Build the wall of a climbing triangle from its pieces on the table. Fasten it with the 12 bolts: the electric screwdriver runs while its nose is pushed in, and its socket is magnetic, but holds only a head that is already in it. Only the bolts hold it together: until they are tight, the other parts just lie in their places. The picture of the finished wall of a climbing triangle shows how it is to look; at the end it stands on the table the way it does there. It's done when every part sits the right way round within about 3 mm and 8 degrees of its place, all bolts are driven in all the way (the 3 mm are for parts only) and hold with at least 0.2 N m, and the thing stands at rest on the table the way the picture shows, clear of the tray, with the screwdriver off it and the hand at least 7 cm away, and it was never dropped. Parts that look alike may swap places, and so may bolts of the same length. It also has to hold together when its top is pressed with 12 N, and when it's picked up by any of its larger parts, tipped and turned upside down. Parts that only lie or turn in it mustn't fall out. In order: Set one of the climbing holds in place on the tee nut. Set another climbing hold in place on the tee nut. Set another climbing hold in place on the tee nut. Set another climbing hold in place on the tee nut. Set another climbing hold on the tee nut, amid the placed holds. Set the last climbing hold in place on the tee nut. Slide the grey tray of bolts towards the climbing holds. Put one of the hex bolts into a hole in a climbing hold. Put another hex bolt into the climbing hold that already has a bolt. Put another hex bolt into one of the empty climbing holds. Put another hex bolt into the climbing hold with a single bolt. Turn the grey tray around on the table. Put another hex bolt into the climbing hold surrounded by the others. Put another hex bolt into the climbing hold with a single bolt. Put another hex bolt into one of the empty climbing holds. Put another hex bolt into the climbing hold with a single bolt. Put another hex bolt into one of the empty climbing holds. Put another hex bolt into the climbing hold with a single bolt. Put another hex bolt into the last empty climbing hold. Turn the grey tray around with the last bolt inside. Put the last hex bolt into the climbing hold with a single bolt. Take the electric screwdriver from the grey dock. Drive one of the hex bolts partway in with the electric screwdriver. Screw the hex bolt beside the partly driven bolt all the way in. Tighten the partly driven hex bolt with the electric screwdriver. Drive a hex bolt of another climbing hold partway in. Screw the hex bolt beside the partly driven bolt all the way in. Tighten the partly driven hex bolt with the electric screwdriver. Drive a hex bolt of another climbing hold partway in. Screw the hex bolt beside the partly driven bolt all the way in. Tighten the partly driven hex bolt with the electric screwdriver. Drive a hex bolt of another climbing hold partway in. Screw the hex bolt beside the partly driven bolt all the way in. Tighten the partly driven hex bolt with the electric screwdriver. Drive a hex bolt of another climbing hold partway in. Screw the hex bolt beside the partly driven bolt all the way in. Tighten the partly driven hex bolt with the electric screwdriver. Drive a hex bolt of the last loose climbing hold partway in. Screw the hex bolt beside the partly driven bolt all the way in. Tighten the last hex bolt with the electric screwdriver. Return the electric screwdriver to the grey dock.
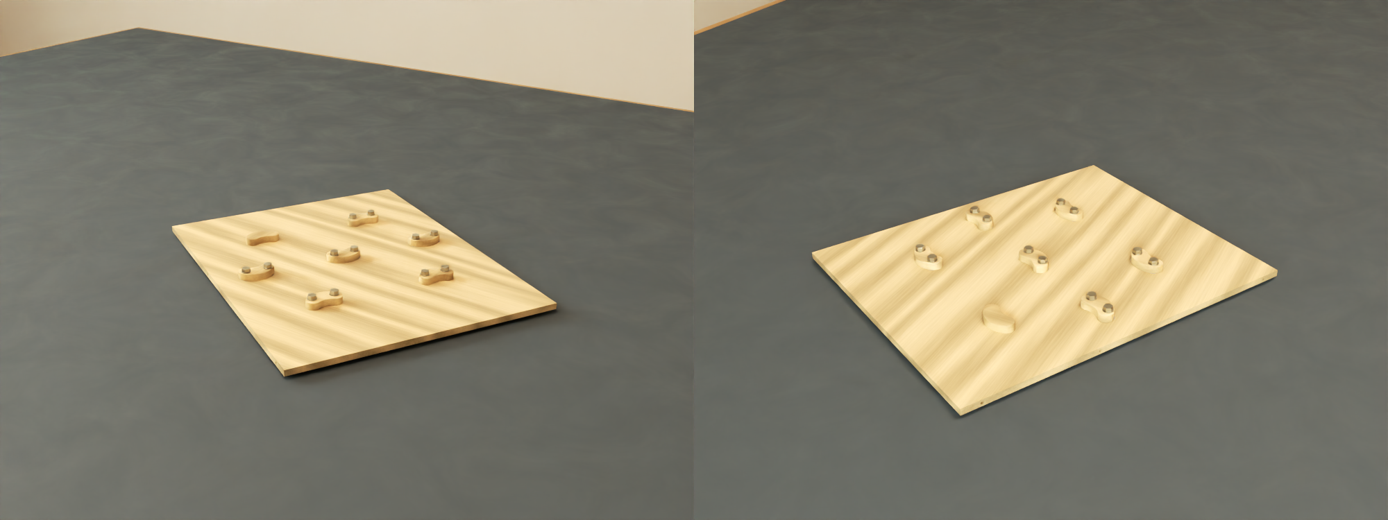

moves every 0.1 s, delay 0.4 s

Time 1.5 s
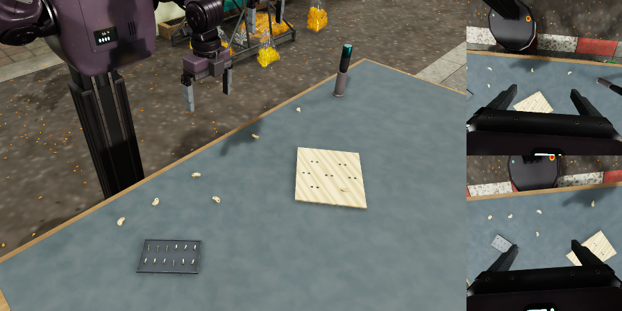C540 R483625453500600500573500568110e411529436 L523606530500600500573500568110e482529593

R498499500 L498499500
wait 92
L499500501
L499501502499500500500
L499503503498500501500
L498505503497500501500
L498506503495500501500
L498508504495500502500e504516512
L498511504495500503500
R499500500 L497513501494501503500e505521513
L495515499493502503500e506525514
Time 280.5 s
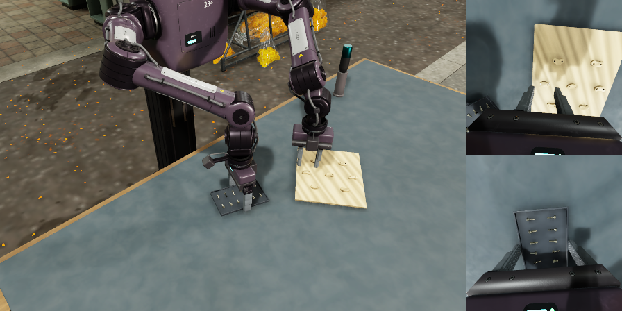C540 R502695436500600500463500593096e435595445 L554685460500600500598500482040e544592531

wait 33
R500500501500500500514
hold
hold
hold
hold
R499495502
R499489502
R499479502
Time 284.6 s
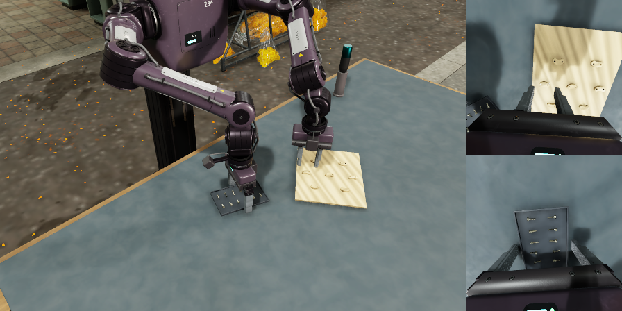C540 R503695436500600500463500593110e435595445 L554685460500600500598500482040e544592531

R498471502500499500500
R491470498499497500500
R483475493499495500460
R482484491500494500460
R484492491501494500460
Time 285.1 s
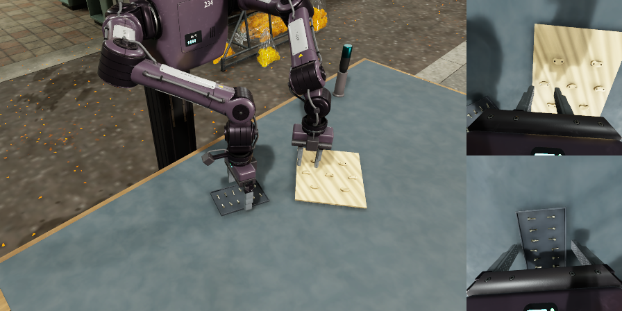C540 R502691436500600500463500593110e434593444 L554685460500600500598500482040e544592531

R484496492500494501460
R482497491500493501460
R475496486500491500470e482495500
R467495481500489500500
R465494481500488500500
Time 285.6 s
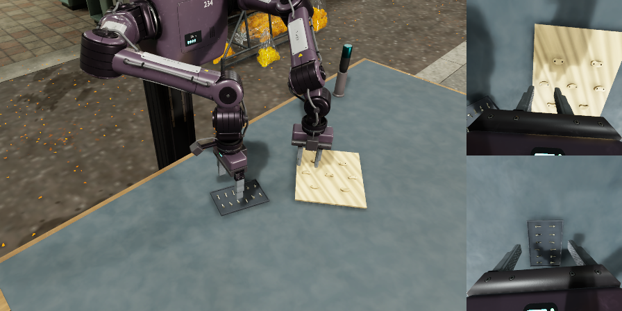C540 R495680433501600500455500589088e425588444 L554685460500600500598500482040e544592531

R469494485500489500500
R479495490500492500500
R486497494499495500500
R493498497
R498499500
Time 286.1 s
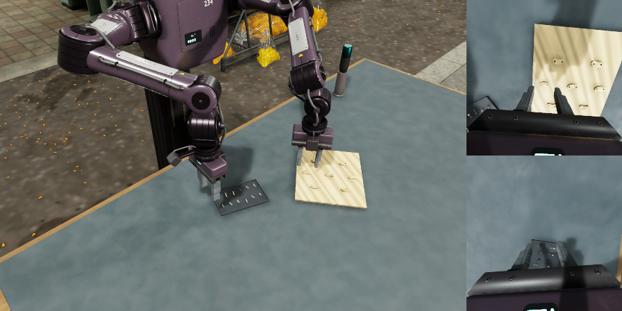C540 R480678424500600500439500579044e413586444 L554685460500600500598500482040e544592531

hold
hold
hold
hold
hold
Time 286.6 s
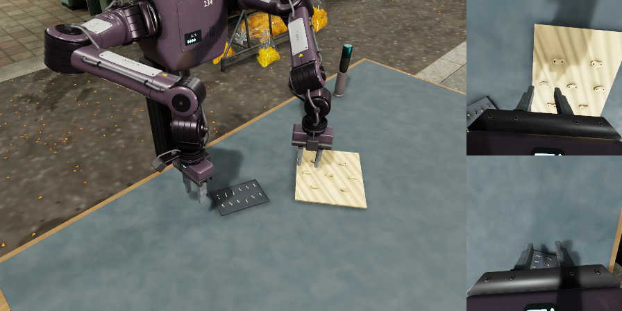C540 R473677420501600500432500574044e407586445 L554685460500600500598500483040e544592531

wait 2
R500497502 L500497502
R500491502e505491500 L500491502
R500483501e506482500 L500483503e498487498
R500476501500500500500e505476499 L500477503e498480498
R499473502e505474499 L499474503e496477497
R500473502e505474499 L499474502e496477497
R500476501e505476498 L500476502e496480497
R500482501 L500482502
